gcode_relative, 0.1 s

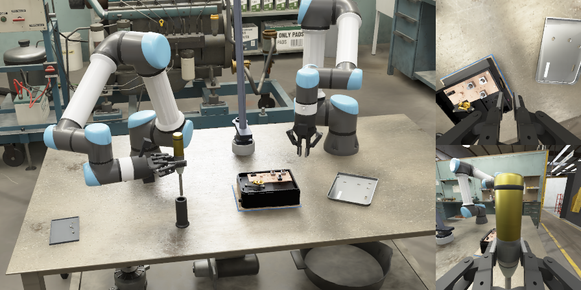R 533 -309 243, -17 99 -1, 99 17 0, 33. L 393 151 176, 0 -1 -100, 45 89 -1, 16. Camera 2127 -376 1045, -90 11 -43, 14 99 -3

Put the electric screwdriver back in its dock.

T1 G91 G1 X0.0 Y0.1 Z0.0 A0.0 B0.0 C0.0 S23.5
T2 G91 G1 X-1.5 Y17.5 Z-11.8 A0.0 B0.4 C-0.8 S16.3
